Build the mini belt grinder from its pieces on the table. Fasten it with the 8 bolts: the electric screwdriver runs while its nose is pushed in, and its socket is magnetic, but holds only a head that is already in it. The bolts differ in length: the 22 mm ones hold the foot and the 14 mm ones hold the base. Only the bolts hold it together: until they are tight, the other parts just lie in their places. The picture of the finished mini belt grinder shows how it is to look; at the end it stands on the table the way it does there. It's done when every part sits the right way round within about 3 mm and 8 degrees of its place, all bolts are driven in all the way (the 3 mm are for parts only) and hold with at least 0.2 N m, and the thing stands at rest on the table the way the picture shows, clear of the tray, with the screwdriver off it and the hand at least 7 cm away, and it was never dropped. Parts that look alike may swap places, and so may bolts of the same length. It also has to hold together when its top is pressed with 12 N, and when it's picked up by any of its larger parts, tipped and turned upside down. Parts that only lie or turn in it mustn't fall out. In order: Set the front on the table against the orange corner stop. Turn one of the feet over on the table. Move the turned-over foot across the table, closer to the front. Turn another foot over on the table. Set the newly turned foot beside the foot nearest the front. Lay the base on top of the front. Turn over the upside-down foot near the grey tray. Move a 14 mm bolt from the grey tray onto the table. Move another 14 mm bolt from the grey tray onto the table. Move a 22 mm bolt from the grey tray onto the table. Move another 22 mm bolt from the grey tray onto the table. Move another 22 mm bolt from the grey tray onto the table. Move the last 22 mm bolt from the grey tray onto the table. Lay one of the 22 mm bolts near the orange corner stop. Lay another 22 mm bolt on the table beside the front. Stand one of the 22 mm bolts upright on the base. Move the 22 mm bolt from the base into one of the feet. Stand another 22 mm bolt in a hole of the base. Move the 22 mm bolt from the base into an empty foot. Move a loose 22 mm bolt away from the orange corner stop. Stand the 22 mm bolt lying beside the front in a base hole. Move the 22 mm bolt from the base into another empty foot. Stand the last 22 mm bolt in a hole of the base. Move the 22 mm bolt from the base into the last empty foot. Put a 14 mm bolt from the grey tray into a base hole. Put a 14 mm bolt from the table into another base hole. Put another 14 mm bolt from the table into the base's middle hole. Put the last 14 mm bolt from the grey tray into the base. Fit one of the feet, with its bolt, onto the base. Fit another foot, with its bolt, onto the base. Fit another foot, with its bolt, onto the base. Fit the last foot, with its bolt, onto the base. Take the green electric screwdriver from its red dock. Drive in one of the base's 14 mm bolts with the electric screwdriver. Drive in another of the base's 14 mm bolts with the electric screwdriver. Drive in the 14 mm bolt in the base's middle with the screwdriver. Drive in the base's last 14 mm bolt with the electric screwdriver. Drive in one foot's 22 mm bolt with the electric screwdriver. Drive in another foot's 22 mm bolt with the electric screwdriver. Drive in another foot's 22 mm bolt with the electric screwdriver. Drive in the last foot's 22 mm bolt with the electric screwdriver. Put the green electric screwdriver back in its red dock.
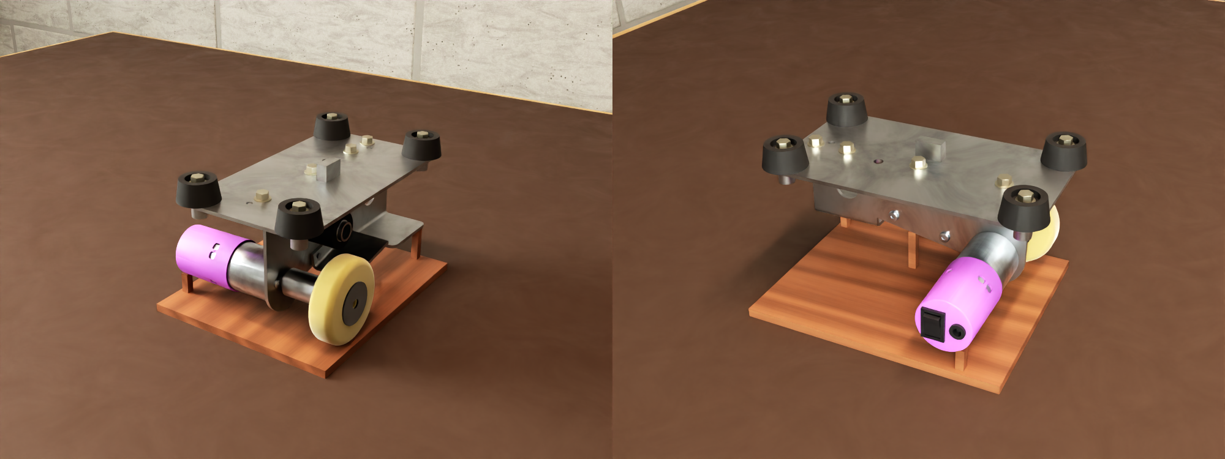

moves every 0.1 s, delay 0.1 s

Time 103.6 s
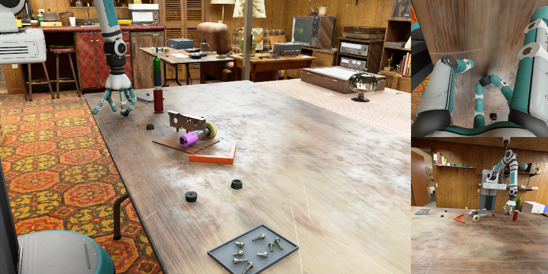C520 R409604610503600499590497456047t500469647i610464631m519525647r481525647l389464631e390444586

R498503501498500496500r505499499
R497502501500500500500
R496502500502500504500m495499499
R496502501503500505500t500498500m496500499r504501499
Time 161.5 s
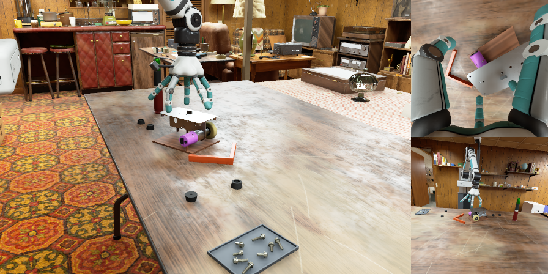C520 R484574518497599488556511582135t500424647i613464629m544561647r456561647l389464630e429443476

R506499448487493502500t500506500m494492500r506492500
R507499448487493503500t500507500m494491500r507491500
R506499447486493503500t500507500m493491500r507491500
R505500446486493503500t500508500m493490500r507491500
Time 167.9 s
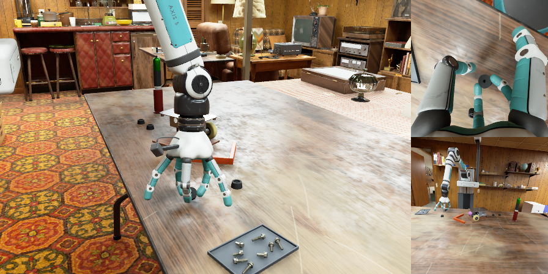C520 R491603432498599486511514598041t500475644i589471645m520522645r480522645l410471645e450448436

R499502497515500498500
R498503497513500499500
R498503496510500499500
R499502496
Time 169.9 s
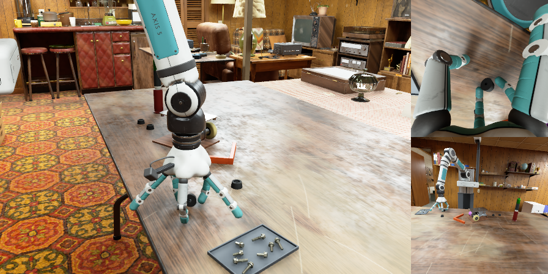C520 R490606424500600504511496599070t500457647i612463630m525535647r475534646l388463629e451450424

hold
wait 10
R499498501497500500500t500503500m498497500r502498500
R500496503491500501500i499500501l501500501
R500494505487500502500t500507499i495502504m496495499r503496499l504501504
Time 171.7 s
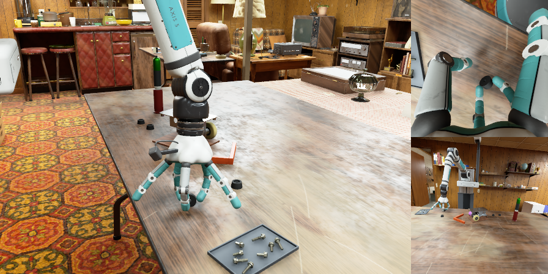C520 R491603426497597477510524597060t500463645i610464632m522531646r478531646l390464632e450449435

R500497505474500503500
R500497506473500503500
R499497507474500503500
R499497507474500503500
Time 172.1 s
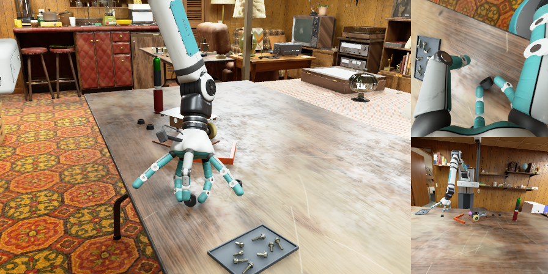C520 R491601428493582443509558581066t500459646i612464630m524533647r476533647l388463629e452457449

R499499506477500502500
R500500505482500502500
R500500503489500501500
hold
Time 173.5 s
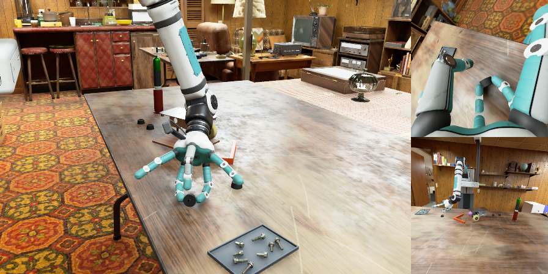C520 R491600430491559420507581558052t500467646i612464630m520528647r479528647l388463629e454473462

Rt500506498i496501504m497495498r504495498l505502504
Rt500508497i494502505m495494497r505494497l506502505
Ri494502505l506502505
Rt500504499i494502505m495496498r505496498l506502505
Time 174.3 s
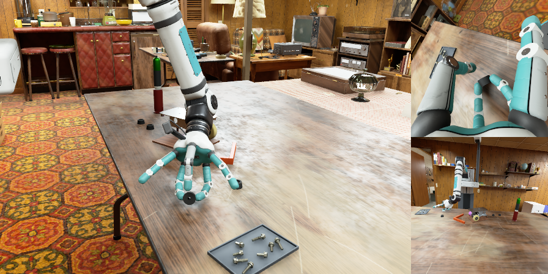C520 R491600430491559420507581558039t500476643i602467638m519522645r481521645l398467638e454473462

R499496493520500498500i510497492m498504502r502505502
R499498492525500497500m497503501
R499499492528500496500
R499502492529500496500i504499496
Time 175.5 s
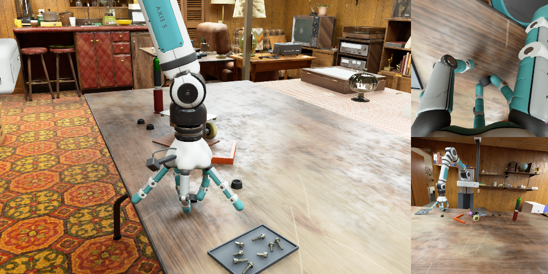C520 R491604426500600499511501599048t500469646i611464631m519526647r481526647l387463629e450448428

R499503496508500499500
R500503496501500499500m495499499r505498499
R499503496497500500500
R498502496495500501500t500499500m495500499r504500499
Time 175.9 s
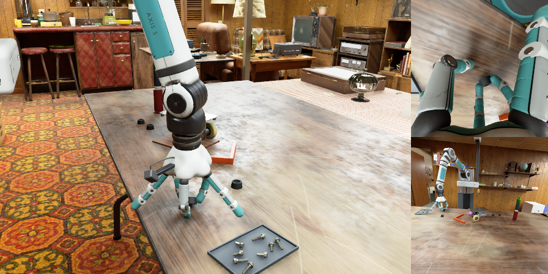C520 R491605425501600509511491599047t500469646i612464631m519525646r481525647l387463629e450449422

R498501496494500501500t500495500m498504499r502503499
R499501495495500500500t500492500m501507499r499507499
R499500494496500500500t500491500m503510499r496510499
R498500494t500499500m500504500r499504499
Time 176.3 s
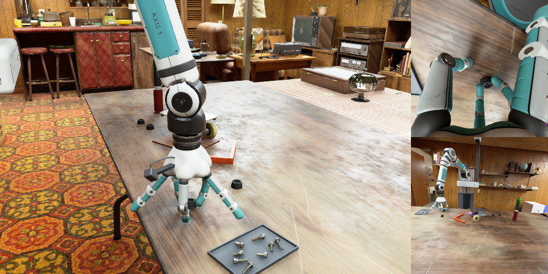C520 R491606423500600503511497599053t500465647i612464630m519528646r481528646l387463629e451450424

R498499496t500499500m502503500r497503500
R498499498499500500500t500497500m504502501r496502501
Rt500494500m505503501r495503501
hold
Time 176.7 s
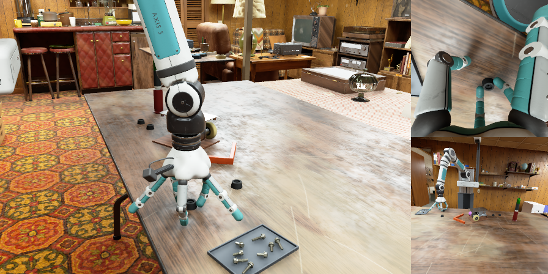C520 R490606421500600500511500599066t500459647i612464630m523534646r477534646l387463629e451450423

hold
Rm501500500
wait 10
R500499503
R501498509
R501497515
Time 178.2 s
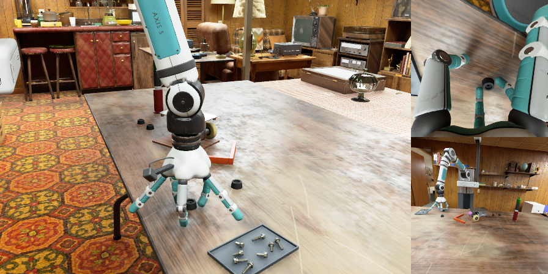C520 R490606422500600500511500599072t500456647i612464630m526535647r474536646l387463629e451450424

R502497520
R502499518t500503500i501499499m498497500r502497500
R501501511t500507500m496494500r504495500
R500502503t500510500m494492500r506492500
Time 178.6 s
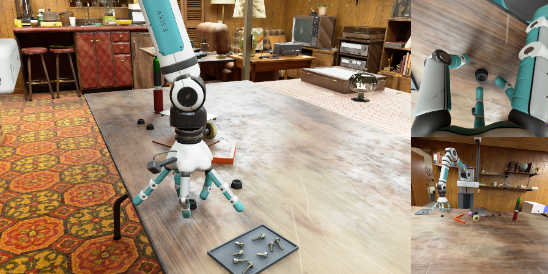C520 R491606429500600500511500599071t500456647i612464630m525535647r475535646l387463629e451449429

R500501500t500511500i501500499m494491500r506491500
Rt500503499m498498499r501498499l501501501
Rt500504499i497501503m497496499r502497499l504501503
Rt500504499i496501504m498497499r502497499l506502505
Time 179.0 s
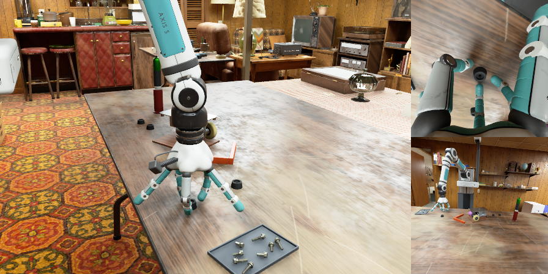C520 R492606430500600500511500599050t500468646i612464630m519527647r480527646l387463629e451450429

Ri495502504l506502505
Rl506502505
Rt500502500i496501503m499498500r501498500l506502505
Ri494502504m499498500l506502504
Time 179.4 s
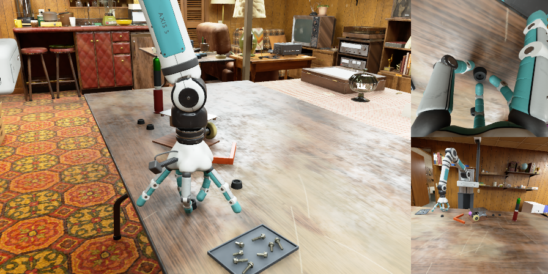C520 R492606430500600500511500599043t500471645i607465635m517524646r482525645l393465634e451450429

Ri494502504m499498500r501499500l505502504
Rt500502500i495502503m498498500r502498500
Ri496501503l503501502
Rl501500500
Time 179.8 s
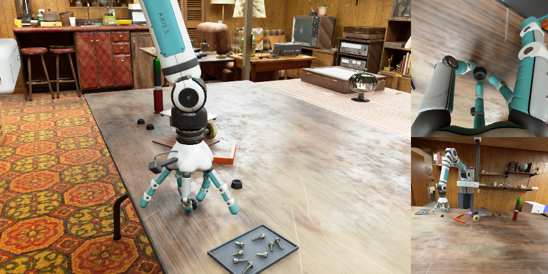C520 R492606430500600500511500599040t500473645i601467639m516522646r483523645l400467639e451450429

Rt500502500m499498500r501498500
Rl501500500
Rr501498500
Rt500502499i500500499m499498499
Rr501499499
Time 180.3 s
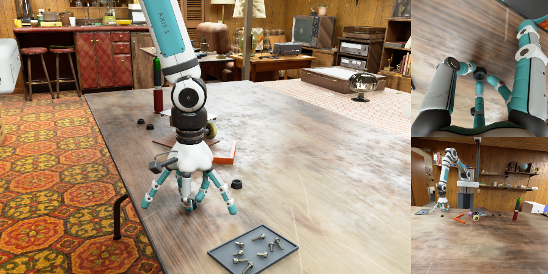C520 R492606430500600500511500599033t500476645i598468641m515520646r485520645l403468640e451450429

Ri500500499m499499500r501499500
Rt500501500
hold
Rm499499500
Rt500501500i500500501r501499500
hold
Rt500501500
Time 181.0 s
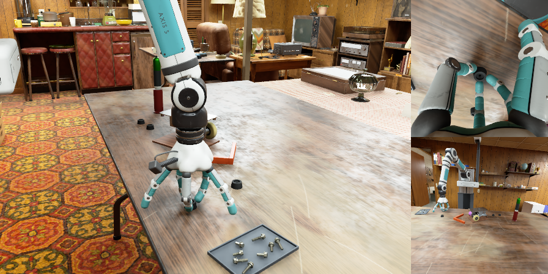C520 R492606430500600500511500599029t500478645i598468640m513518645r486519645l403468641e451450429

Rt500501500m499499500
Rr501499500
Rt500501500
hold
Rt500501500m499499500
Rt500501500r501499500
hold
Rt500501500
Rm499499500
Rt500501500
Rm499498499r501499499
Rt500502499
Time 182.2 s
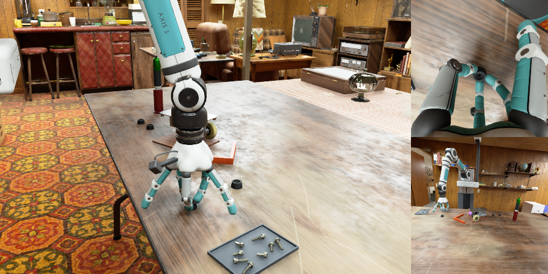C520 R492606430500600500511500599025t500480645i597468641m512516646r488517645l403468641e451450429

hold
hold
R499499500r500499500
R499494500
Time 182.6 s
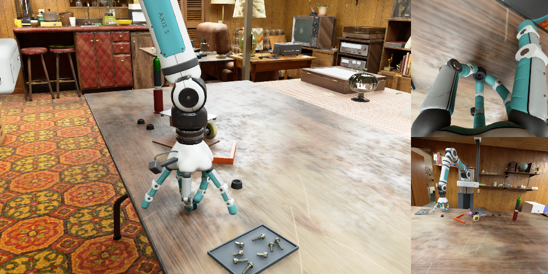C520 R492606430500600500511500599024t500480645i597468641m512516645r488516645l403468641e451450429

R500488501
R505486507r501499500
R510487514
R515493520
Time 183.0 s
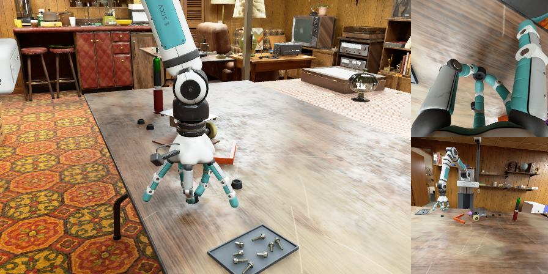C520 R493603431500600500511500599024t500480645i597468641m512516645r488516645l403468641e450447430

R518500523
R512509517
R505513507
R500511500
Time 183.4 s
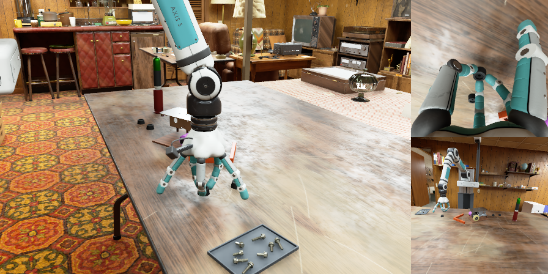C520 R499604440500600500511500599024t500480645i597468641m512516645r488516646l403468641e451450435

R499506499
R498503500
R499501500t500501500m499499500
hold
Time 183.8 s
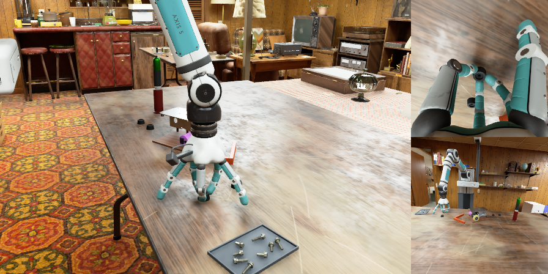C520 R499606440500600500511500599024t500480645i597468641m512516645r488516646l403468641e453453436

Rt500499500m500501500r500501500
Rm501501500r499501500
Rt500499500
Rt500499500m501501500r499502500
Rt500497500m502503500r498503500
Rt500493500i504499497m504506500r496506500l496499497
Rt500492501i510497493m505507501r495506501l491497494
Ri512496491r496505501l488496492
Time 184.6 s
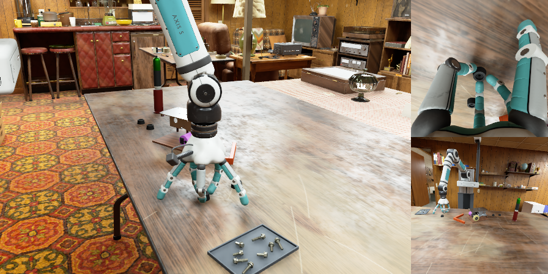C520 R499607440500600500511500599032t500476645i598468641m514519646r486520645l402468640e453453436

Rt500496501i510497492l489497492
Ri507498494
Rm501501500l497499497
Rl496499497
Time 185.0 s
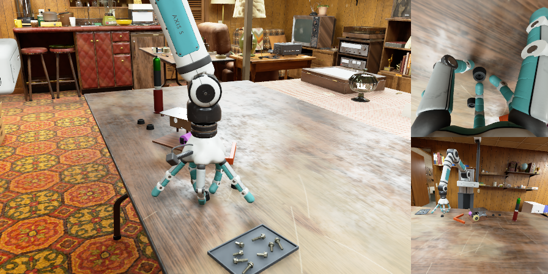C520 R499607440500600500511500599044t500470646i610464632m518524646r482524646l390464632e453453436

hold
Rl498499498
hold
Ri501500499
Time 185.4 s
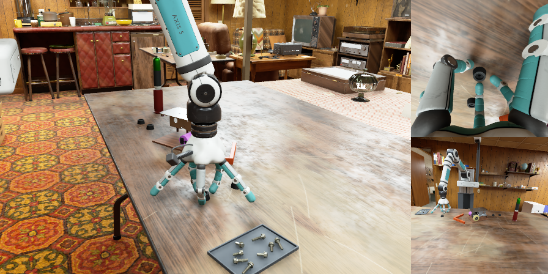C520 R499607440500600500511500599045t500469646i612464630m518525646r482524646l387463629e453453436

hold
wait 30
R499494499
R500487499t500501500m500499500
R504484493500504500500t500504500m497497500r502497500
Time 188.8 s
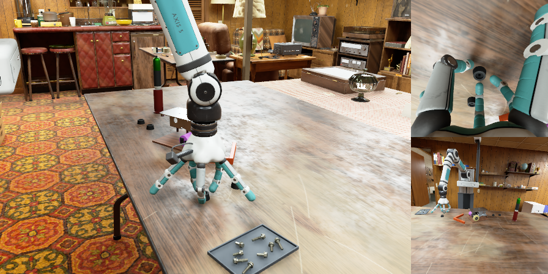C520 R499605440500600500511500599045t500469646i613464629m518525646r482524646l388463629e452452436

R509484485500509500500t500508500m495494500r504494500
R516487473500515500500t500510500m494492500r506492500
R522492464500521500500t500508500m495493500
R525495459500525500500t500503499i498500502m498497499r502497499l501500501
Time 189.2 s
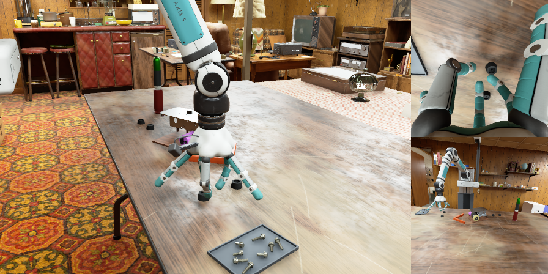C520 R504599432500600500527500596030t500478647i613464629m514519647r486519647l388463629e451449432

R525496459500525500500t500504498i494502505m497496498r503496498l504501503
R525495460500525500500t500504498l505502505
R525496460500525500500i494502505m498497499l505502505
R526496459500525500500i494502505l506502505
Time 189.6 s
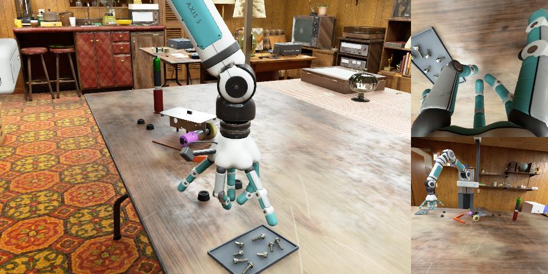C520 R516598415499600501561500579019t500483645i607465634m510515645r489514645l391464633e453454422

R526496459500525500500i494502505l504501503
R526496460499525499500i494502504
R524497460499525499500
R521497463500523499500i497501502
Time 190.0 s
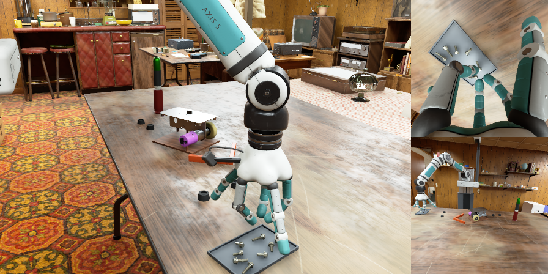C520 R528596397500600501586500551017t500484644i601467639m510513645r490514645l399467639e455462413

R518496467500520500500i498501501
R514496476499514500500
R510498484499510499500i498500501
R505499492500505499500
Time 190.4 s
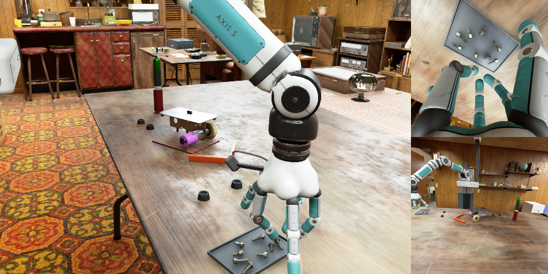C520 R535595385500600500596500527017t500484644i598469640m510513645r490514645l399467639e457470406

hold
hold
R499498501
hold
hold
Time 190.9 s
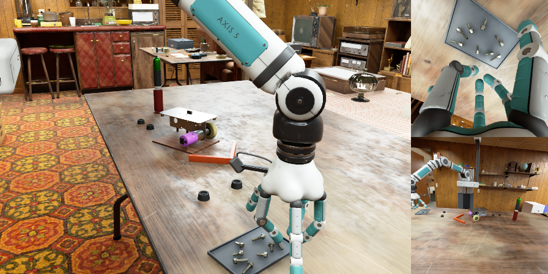C520 R536596383500600501597500524017t500484644i597468641m510513645r490514645l399467639e457472405

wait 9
Ri502500499l497499498
Rt500498501i507498495m501502501r499501501l496499497
Rt500496502i513496490m502503502r498503502l490497492
Rt500495502i514496490m503503502l493498494
hold
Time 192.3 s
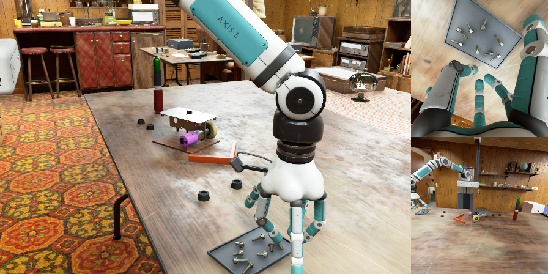C520 R537595383500600501597500524022t500481646i606466635m511515646r489515646l394465635e457472405

Rl495499495
Rl495499496
Rt500501500m499499500r501499500
Rt500502500
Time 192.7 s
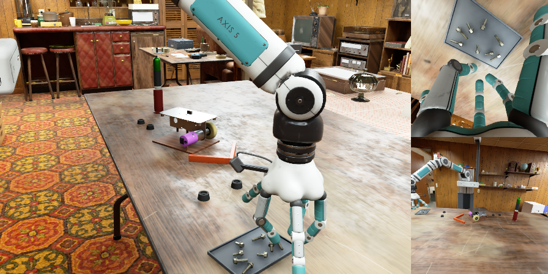C520 R537595383500600501597500524025t500479646i613464629m512516647r488517647l389464631e457472405

Rt500503498i498500502m497497498r502497498l502500502
Rt500504498i494501505m497496498r502496498l504501504
Rr502497498l506502505
Ri494502505l505502505
Rt500501500i494502505r501499500l505501504
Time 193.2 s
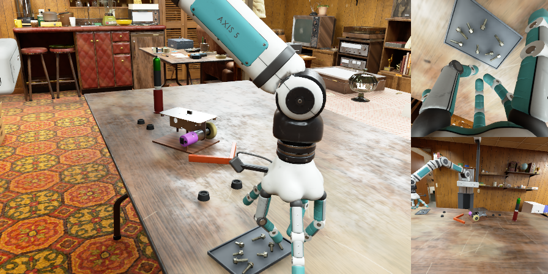C520 R537595383500600501597500524016t500483645i608465634m509512645r490513645l392465633e457472405

Ri494502505l505502504
Rl504501503
Rt500501500i499501501l503501502
Ri501500499l502501502
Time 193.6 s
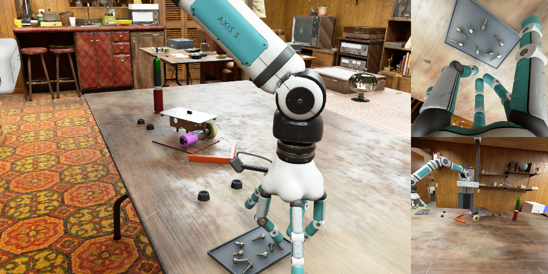C520 R537595383500600501597500524015t500484645i602467638m509512645r491512645l396466637e457472405

Rl502501501
Rm499499500
Ri498501501r501499500l500500499
Ri497501502l502500501
Rt500501500i497501502l503501502
Ri497501502
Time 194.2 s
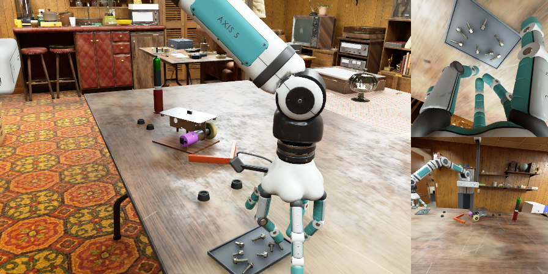C520 R537595383500600501597500524013t500485645i601467639m508511645r492511645l400468639e457472405

hold
Rt500498502i512496490m502503502r498503502l488496491
Ri512496491
Ri512496491l488496490
Rl493498494
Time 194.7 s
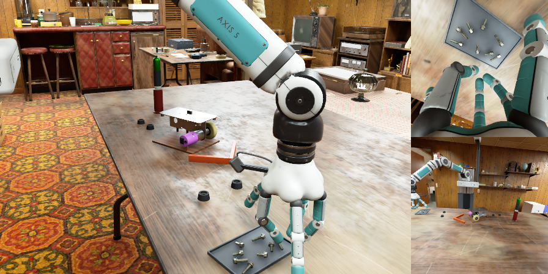C520 R537595383500600501597500524016t500484646i607465634m509513646r491513646l394466635e457472405

Ri502499498
hold
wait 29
R499499500500501500500
R498499501500505500500
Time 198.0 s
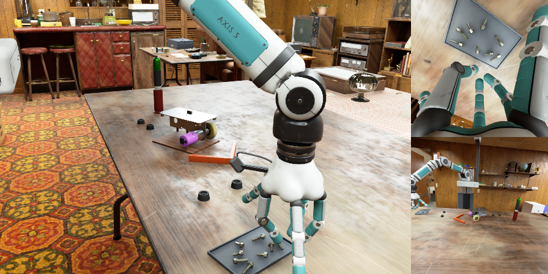C520 R537595383500600501597500524018t500483647i612464630m510514647r490514647l387463629e457472405

R496499501500511500500
R494499502500520500500
R491499503500528500500
R489498505500536500500
